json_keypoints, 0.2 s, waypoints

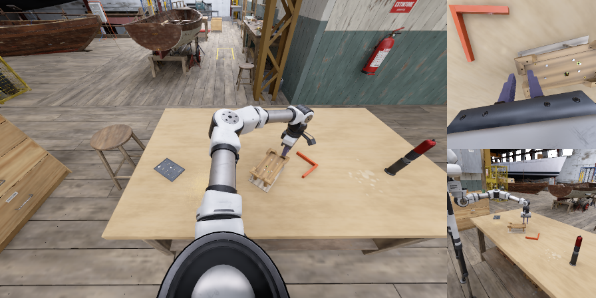R 771 -320 116, 0 0 -100, -76 65 0, 25. Base. Head 0 46. Camera 250 0 678, 69 0 -72, 0 -100 0
{"arm": {"points": [770.3, -319.8, 236.5, 787.8, -334.5, 116.5, 753.3, -305.3, 116.4]}, "base": [0.0, 0.0, 0.000], "head": [-0.001, 0.804]}

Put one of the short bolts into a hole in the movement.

{"arm": {"points": [764.4, -279.3, 257.8, 787.7, -295.3, 139.4, 753.7, -272.3, 136.8]}, "base": [0.0, 0.4, 0.000]}
